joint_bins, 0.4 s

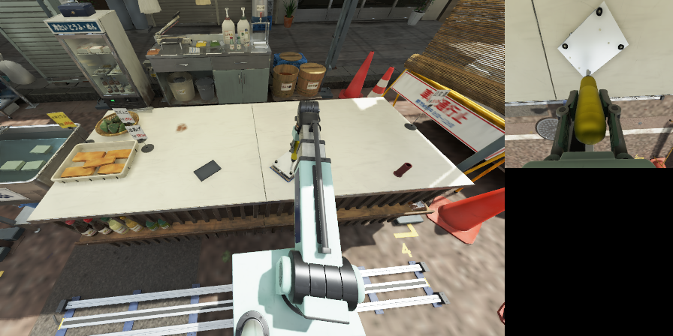R joints 12 100 53 53 -1 -99 -11, 599 -117 235, 1 -2 -100, -1 -100 2, 35. Torso joints 630. Base. Head -5 52. Camera 30 163 852, 61 -6 -79, -9 -100 0

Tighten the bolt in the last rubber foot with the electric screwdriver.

128 128 127 127 128 128 128 0 128 128 128 128 128 128
